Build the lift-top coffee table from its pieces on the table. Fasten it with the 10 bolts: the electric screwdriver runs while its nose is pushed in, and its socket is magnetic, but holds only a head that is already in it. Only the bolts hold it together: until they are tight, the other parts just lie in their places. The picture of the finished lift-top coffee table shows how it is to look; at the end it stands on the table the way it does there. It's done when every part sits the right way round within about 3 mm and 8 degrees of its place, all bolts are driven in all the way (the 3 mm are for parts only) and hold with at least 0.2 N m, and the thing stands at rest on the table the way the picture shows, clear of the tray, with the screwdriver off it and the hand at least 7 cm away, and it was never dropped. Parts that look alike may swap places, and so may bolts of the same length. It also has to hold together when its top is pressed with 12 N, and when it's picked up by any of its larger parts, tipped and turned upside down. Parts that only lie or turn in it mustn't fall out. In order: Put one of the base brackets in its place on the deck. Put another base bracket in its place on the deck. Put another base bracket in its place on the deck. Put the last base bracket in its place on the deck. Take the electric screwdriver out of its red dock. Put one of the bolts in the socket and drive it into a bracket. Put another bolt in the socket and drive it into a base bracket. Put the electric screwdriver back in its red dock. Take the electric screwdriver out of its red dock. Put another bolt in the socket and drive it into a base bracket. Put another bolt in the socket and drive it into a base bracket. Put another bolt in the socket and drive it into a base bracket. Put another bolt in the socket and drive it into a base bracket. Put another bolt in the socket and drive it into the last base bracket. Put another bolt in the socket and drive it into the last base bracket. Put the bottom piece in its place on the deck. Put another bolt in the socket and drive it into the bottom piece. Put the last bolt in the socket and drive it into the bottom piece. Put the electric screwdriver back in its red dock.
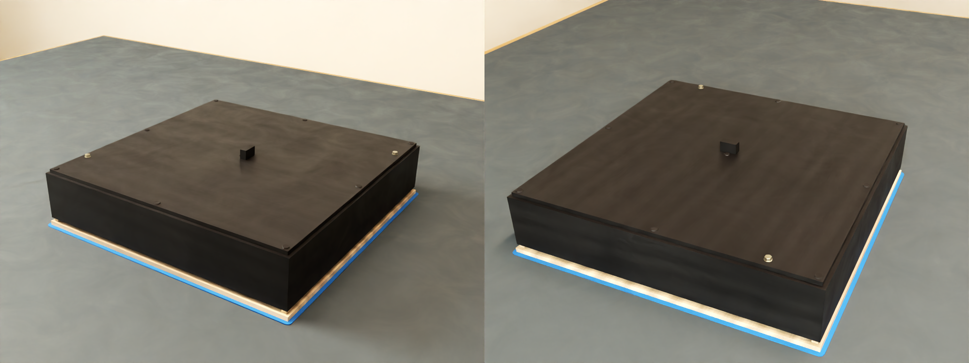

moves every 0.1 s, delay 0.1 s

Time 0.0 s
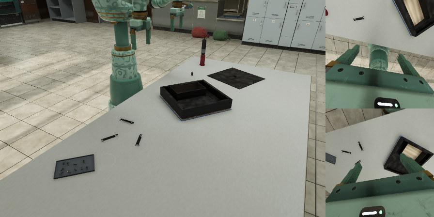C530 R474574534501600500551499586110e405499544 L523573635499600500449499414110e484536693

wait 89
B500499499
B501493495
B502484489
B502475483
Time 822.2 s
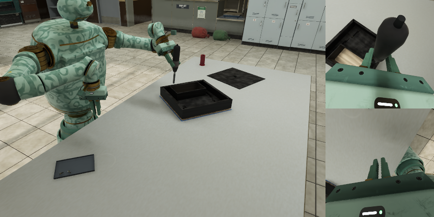C530 R427633468500600501400500500009e373580418 L517599535548573451428501430035e488596625

L458490472499511500500
L458491472499511500500
L458491472498511500500
L459490472498511500500e505497470
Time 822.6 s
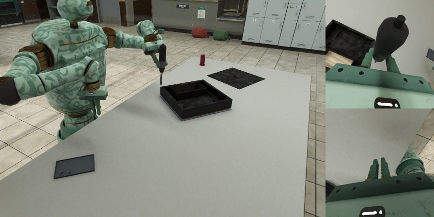C530 R427633468500600501400500500009e373580418 L498596522540572443418500443035e491593616

L459490473498510499500
L459490473498510499500
L460490474497510499500
L465491477497509499500
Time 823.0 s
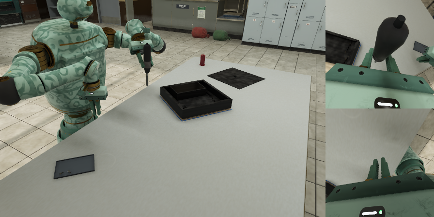C530 R427633468500600501400500500009e373580418 L481592510531570436410499456035e493591602

L471492481498508499500e499498474
L480494487498505499500
L488496493499503499500
L494497498
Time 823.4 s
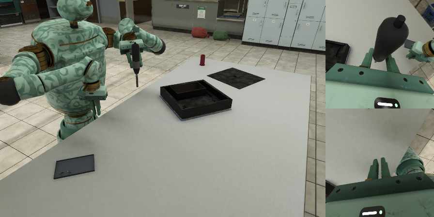C530 R427633468500600501400500500009e373580418 L470590502526568431406500465035e493589591

hold
L499499501499500500500
hold
hold
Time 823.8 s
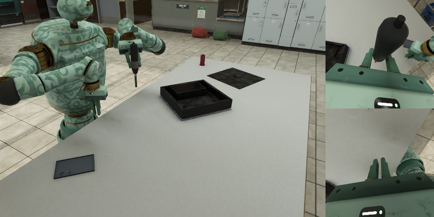C530 R427633468500600501400500500009e373580418 L469589502525568431406500466035e493589590

hold
L500498500 B500502501
B501510506
B502522514
B503535523
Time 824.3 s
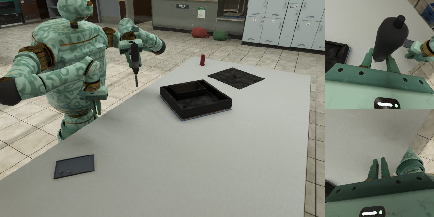C530 R428633469500600502400500499009e375580420 L470589503526568431406500465035e494589592

B504546529
B505554533
B505557536
R500499501 B504557536
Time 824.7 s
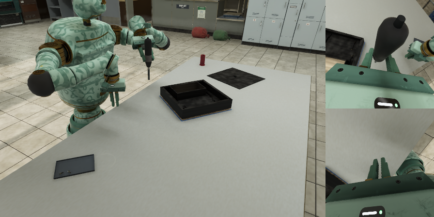C530 R447633492500600502400500490009e398580437 L486589530531568433410500457035e502589619

B504553533
B504546528
B503535522
B502521514
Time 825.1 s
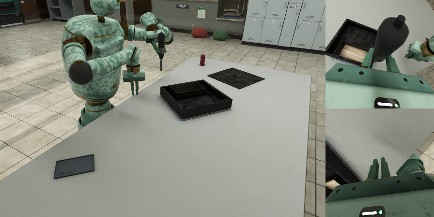C530 R466633521500600501402500480009e423580461 L501589562538567436414500449035e507589652

B501510506
B503511507
B508521514
B512534523
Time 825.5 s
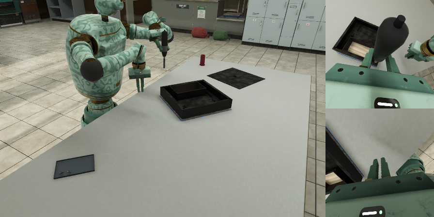C530 R471633528500600502403500477009e430580469 L504589571540568438416500446035e509589663

B514545530
B516551534
B517555537
B517555537
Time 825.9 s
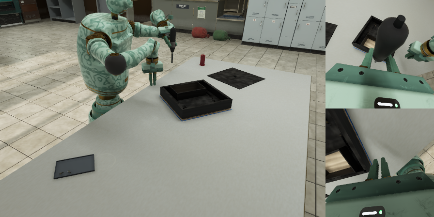C530 R489633553500600501405500469009e453580489 L518589598545568442421500439035e514589689

L499499502 B516550534
B513542528
B510533521
B506520513
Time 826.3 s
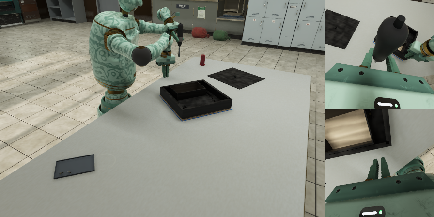C530 R506633583499600501409500459009e477580516 L531589631551567446428499431035e517589721

B503508506
B504506504
B507511508
B511518513
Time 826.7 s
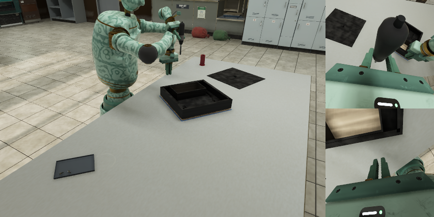C530 R510633590500600501410500457009e483580523 L533589639552568448430500429035e518589730

B514525518
B517530522
B519533524
B521536526
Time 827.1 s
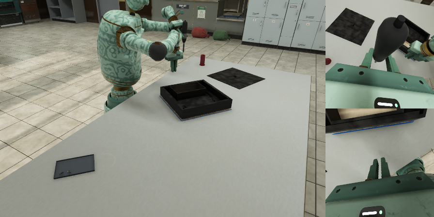C530 R520633606499600501412500452009e496580537 L540589656555568451434500425035e520589745

B522537527
B521537527
B520536526
B519533524
